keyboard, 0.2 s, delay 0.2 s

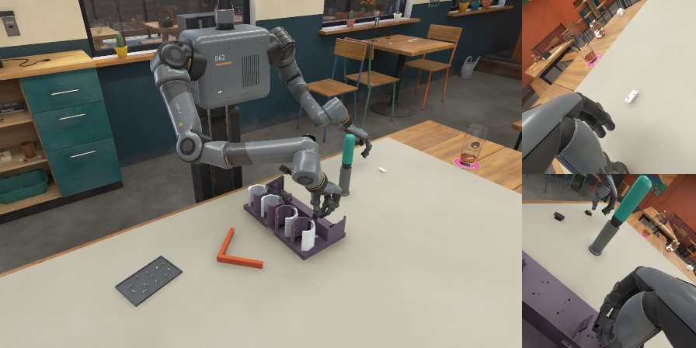R 183 658 880, 0 100 0, 78 0 63, 14, tips 16 30 123, 25 60 124, 6 61 125, -14 43 56. L 387 682 1298, 0 100 0, -100 0 -8, 46, tips 17 -15 123, 26 -78 125, 6 -78 125, -13 -40 67. Base. Camera 731, -1 51 86, 100 1 0

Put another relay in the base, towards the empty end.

R> f1 x14
